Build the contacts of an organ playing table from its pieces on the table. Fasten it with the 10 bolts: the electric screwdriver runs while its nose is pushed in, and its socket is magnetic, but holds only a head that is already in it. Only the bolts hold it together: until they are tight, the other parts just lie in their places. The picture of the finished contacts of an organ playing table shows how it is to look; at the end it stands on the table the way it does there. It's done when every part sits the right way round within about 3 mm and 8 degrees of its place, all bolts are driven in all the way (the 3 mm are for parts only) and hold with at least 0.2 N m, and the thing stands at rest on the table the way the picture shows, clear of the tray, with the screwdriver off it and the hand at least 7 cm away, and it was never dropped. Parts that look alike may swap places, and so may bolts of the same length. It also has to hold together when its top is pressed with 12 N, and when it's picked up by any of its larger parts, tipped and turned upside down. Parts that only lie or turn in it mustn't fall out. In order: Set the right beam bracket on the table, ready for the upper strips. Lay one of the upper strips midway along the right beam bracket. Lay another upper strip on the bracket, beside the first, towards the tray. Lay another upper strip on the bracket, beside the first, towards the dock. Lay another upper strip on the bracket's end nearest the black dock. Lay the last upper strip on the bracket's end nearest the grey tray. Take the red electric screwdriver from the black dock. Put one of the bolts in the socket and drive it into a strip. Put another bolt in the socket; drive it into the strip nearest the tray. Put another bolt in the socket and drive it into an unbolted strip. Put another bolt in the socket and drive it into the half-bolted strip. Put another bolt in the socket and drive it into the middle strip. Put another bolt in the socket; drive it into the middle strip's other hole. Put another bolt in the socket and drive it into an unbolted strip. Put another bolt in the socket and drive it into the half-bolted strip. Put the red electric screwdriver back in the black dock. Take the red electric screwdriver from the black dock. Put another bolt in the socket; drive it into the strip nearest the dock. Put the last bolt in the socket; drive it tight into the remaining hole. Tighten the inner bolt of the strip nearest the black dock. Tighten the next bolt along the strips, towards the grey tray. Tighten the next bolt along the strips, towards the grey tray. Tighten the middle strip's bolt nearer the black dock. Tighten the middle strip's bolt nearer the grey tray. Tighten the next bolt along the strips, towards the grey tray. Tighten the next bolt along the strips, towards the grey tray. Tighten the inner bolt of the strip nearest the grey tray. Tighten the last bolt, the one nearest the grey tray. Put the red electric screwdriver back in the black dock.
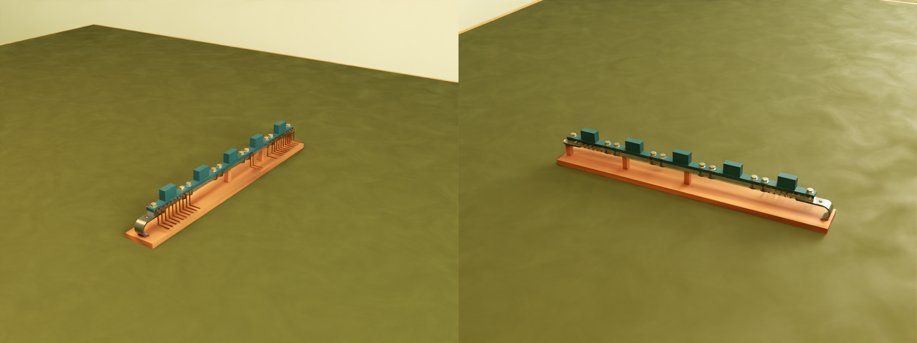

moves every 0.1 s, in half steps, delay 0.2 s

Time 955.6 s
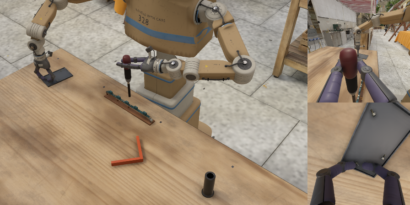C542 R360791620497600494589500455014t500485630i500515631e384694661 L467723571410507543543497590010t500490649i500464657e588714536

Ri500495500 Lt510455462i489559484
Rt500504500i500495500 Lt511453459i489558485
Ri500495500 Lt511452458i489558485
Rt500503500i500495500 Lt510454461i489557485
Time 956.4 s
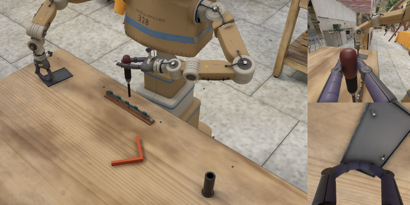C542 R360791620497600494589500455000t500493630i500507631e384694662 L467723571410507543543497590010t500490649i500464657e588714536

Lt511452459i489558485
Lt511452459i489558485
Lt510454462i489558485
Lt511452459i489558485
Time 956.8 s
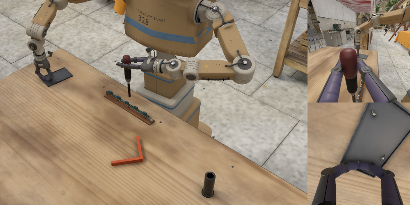C542 R360791620497600494589500455000t500493630i500507630e384694662 L467723571410507543543497590010t500490649i500464657e588714536

Lt511452458i489558485
Lt510454461i489558485
Lt511453460i489558485
Lt511452459i489558485
Lt511453460i489558485
Lt511453460i489558485
Lt510454462i489558486
Lt511452458i489558486
Lt510454461i489558486
Lt510455462i489559485
Lt511453459i489560485
Lt511452458i489560485
Lt511454461i489559485
Lt511453459i489559485
Lt511452458i489559485
Lt511454461i489559485
Lt511452458i489559484
Lt511451457i489559484
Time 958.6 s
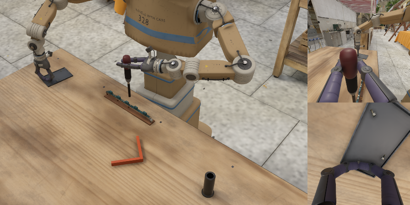C542 R360791620497600494589500455000t500493630i500506630e384694661 L467724571410507543543497590009t500490649i500464657e588714536

Lt511454461i489559484
Lt511453460i489558485
Lt511453460i489558485
Lt511452458i489557485
Lt511454461i489558485
Lt511452459i489559485
Lt510455463i489559485
R504492501 Lt511453460i489558485
R504484501 Lt511452458i489559485
R512476499496508499500 Lt511453460i489559485
R522472497489520494500 Lt510454462i489559485
R543474493477540487500 Lt511454462i489559485
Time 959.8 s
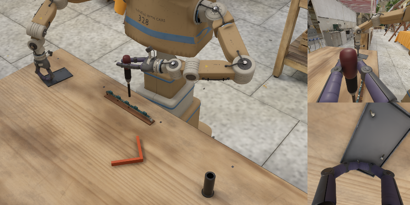C542 R360790620497600494589500455000t500493630i500506630e384693662 L467724571410507543543497590010t500490649i500464657e588714536

R561480487467558478500 Lt510455462i489559485
R570482483463566469500 Lt511452458i489559485
R574482482461570463500 Lt511454461i489559485
R576484482464568457500 Lt510455462i489559485
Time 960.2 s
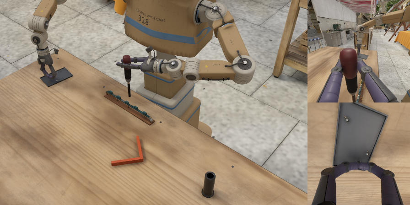C542 R367785617501598480574485434000t500493630i500506630e381693676 L467723571410507543543497590010t500490649i500464657e588714536

R578484481465566450500 Lt511454462i489559485
R578484481466564444500 L499496504t510455462i489559485
R578486481467562440500 L493496508t511454462i489559485
R580488481469558433500 L476498521t511453460i489559484
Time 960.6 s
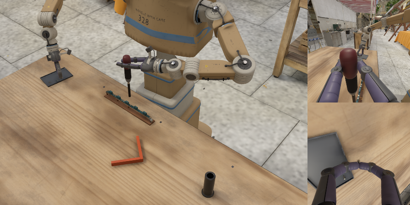C542 R380780612512587453526451417000t500493630i500506630e382698695 L467723571410507543543497590010t500490649i500464657e588714536

R580488481470552429500 L454498534t511452459i489559484
R578488481472544426500e508526510 L437496548t510454462i489559484
R578488481474540424500 L428494556t511452459i489558485
R577490479477534421500 L427496559t511452458i489558485
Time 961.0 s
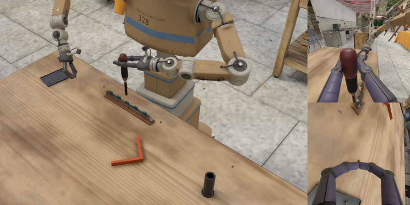C542 R394778609522567429466437430000t500493630i500506630e386702706 L461724575410507544543497590009t500490649i500465657e582716535

R581492479476528417500 L427498559t511454461i489557485
R581492477478522417500 L423498559t511453460i489558485e403512516
R579490477479518419500 L421496560t511453459i489558485
R562490476484510436500 L424494557t511453460i489558485
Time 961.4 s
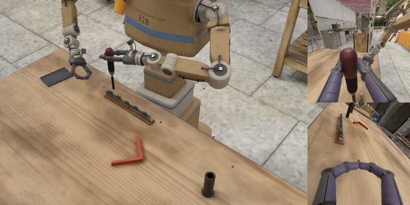C542 R408777605532539413421461453000t500493630i500506630e388711704 L445724586410507544544497590009t500490649i500464657e563721537

R548492477489506457500 L432496553t511452459i489558485
R532494479493502477500 L448496544t511453460i489558485e434500528
R517496486 L467496529t511453460i489558485
R507496492 L486496511t511452458i489558485
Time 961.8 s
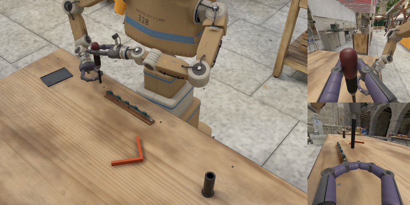C542 R420777600536513408407497463000t500493630i500506630e392726699 L428724598410507544544497590010t500490649i500464657e544723542

Lt511453460i489558485
Lt511454462i489558485
Lt511453460i489558485
Lt511452458i489558485
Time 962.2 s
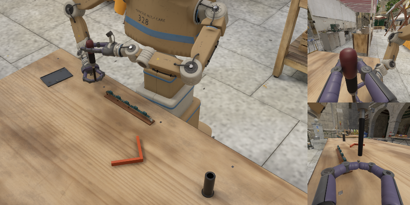C542 R422777598536510407407500464000t500493630i500506630e393728698 L424724602410507543543497590009t500490649i500464657e538723545

Rt500502499 Lt511454461i489558485
Lt511451457i489558485
Lt511453460i489558485
Lt511452459i489558485
Lt511452459i489558485
Lt511454462i489558485
Lt511452459i489558485
Lt511453460i489558485
Lt511452458i489558485
Lt511453460i489558485
Lt511454462i489558486
Lt511453459i489558486
Lt511452458i489558486
Lt511453460i489559485
